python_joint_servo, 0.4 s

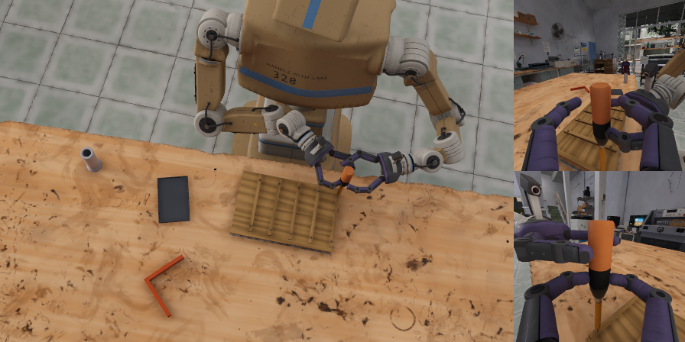R joints 37 4 -86 113 34 -40 107, 362 160 160, 63 78 -6, 78 -63 -1, 23, tips 0 -20 130, 0 19 130. L joints 5 35 15 128 -62 19 146, 360 160 206, 36 -93 0, -93 -36 0, 54, tips 0 36 146, 0 -35 147. Torso joints 388. Base. Camera 995 -35 1742, -37 -4 -93, -16 99 2
right.servo_j([0.648, 0.069, -1.504, 1.974, 0.600, -0.704, 1.871])
right.gripper.move(0.023)
right.move_thumb(0.000, -0.020, 0.130)
right.move_index(0.000, 0.019, 0.130)
left.servo_j([0.095, 0.618, 0.262, 2.235, -1.085, 0.334, 2.550])
left.gripper.move(0.054)
left.move_thumb(0.000, 0.036, 0.146)
left.move_index(0.000, -0.035, 0.147)
torso.move(0.388)
base.move(0.000, 0.000, 0.000)

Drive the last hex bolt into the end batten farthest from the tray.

right.servo_j([0.650, 0.069, -1.501, 1.983, 0.601, -0.713, 1.866])
right.gripper.move(0.008)
right.move_thumb(0.000, -0.002, 0.119)
right.move_index(0.000, -0.005, 0.114)
